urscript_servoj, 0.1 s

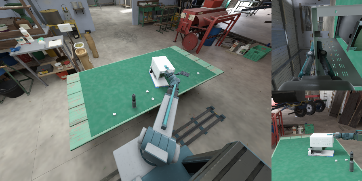R joints 55 82 64 32 103 -37 -15, 585 -523 243, 95 -32 3, 2 -1 -100, 0. Torso joints 580. Base. Head -28 50. Camera 24 133 806, 57 -31 -76, -47 -88 0
servoj([0.9541, 1.4387, 0.064, 0.032, 1.7955, -0.6418, -0.2651])
rq_move(254)
set_torso([0.580])
set_base([0.000, 0.000, 0.0000])
set_head([-0.4925, 0.8647])

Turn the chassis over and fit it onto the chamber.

servoj([0.9549, 1.4222, 0.064, 0.032, 1.8364, -0.6502, -0.3094])
rq_move(255)
